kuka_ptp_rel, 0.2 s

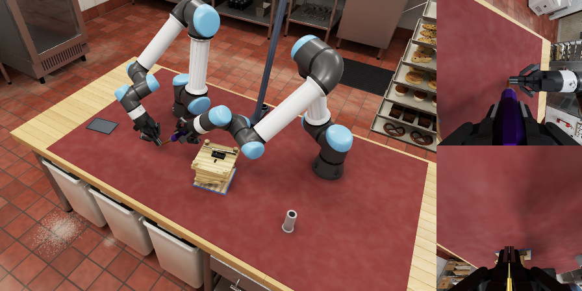R joints -29 -6 138 112 59 55, 421 -321 98, -1 60 -80, -100 0 1, 1. L joints 36 20 108 159 54 46, 419 -176 209, 1 -72 -69, 0 -69 72, 30. Camera 1221 484 1143, -62 -36 -70, -52 86 2

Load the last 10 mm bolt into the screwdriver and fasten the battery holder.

R: PTP_REL {A1 -0.02, A2 -0.14, A3 0.33, A4 0.18, A5 0.01, A6 -0.02}
R: GRIP(0.0)
L: GRIP(20.3)
